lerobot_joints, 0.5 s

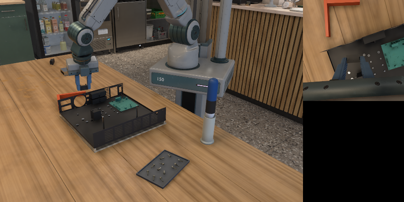R joints 17 35 -15 106 -8 43 109, 457 -281 887, -17 -19 -97, -73 68 -1, 30. Torso joints 504. Base. Camera 1267 364 1304, -83 -36 -43, -40 92 0
{"j1.pos": 16.7, "j2.pos": 35.0, "j3.pos": -15.4, "j4.pos": 106.2, "j5.pos": -8.5, "j6.pos": 43.4, "j7.pos": 109.4, "grip.pos": 27, "t1.pos": 504.3, "forward.pos": 0.0, "left.pos": 0.0, "turn_left.pos": 0.0}

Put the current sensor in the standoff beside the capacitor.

{"j1.pos": 2.4, "j2.pos": 50.0, "j3.pos": -17.6, "j4.pos": 93.1, "j5.pos": -18.6, "j6.pos": 47.9, "j7.pos": 119.4, "grip.pos": 0, "t1.pos": 504.7, "forward.pos": 0.0, "left.pos": 0.0, "turn_left.pos": 0.0}
